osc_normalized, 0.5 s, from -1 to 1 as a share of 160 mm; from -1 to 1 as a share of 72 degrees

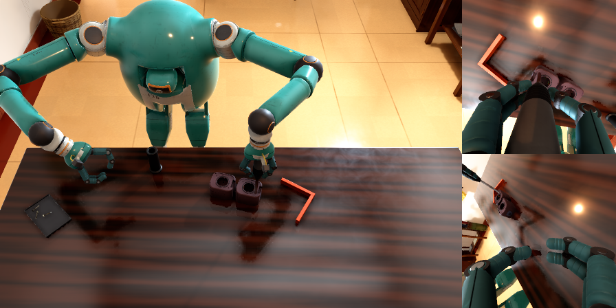R 498 -146 910, 7 70 -71, 59 -60 -54, 20, tips 0 -19 130, 12 18 131, -12 18 131. L 512 339 941, -1 2 -100, 18 -98 -2, 25, tips 0 21 145, 12 -19 146, -12 -22 147. Base. Camera 1255 255 1935, -64 0 -77, -1 100 1

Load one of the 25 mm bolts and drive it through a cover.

[0.000, 0.000, 0.000, 0.000, 0.000, 0.000, 0.68, 0.000, 0.000, 0.000, 0.000, 0.000, 0.000, 0.000, 0.000, 0.000, -0.002, -0.001, -0.031, 0.000, -0.001, 0.003, 0.86, 0.000, -0.017, -0.012, 0.000, 0.021, -0.007, 0.000, 0.016, -0.006, 0.000, 0.000, 0.000]
